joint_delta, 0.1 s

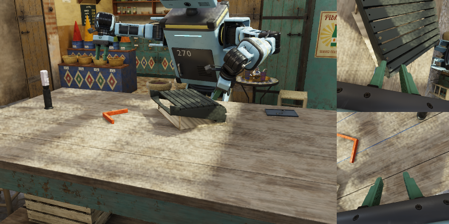R joints 125 72 -84 115 88 -90 43, 485 -371 254, 26 0 -97, 0 -100 0, 44. L joints 115 50 -96 65 126 -95 -56, 536 332 150, -33 -49 -81, -86 -20 47, 30. Torso joints 398. Base. Camera 1742 813 498, -81 -49 -32, -51 86 -1

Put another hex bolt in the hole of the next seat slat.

L501521496519509503587500 B500500500
